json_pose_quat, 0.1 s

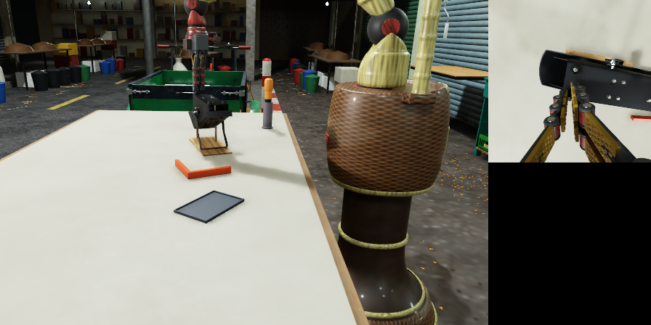R 675 -64 204, 0 5 -100, -58 82 4, 5. Base. Camera 436 1399 400, 4 -95 -31, -100 -5 1
{"arm": {"position": [0.675, -0.064, 0.204], "rotation": [0.007, -0.303, 0.953, 0.022], "gripper": 0.005}, "base": [0.000, 0.000, 0.000]}

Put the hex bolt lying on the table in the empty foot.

{"arm": {"position": [0.677, -0.064, 0.202], "rotation": [0.005, -0.303, 0.953, 0.021], "gripper": 0.000}}
